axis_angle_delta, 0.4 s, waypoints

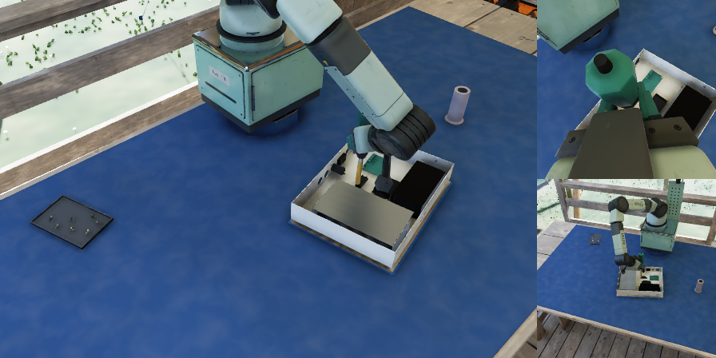R 364 -42 147, -64 38 -67, 50 87 1, 38. Camera 876 -760 830, -55 49 -68, 67 74 0

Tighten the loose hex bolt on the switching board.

position: -0.3 0.7 1.4; rotation: 0.14 0.17 -0.98 2.6; gripper: 2.8
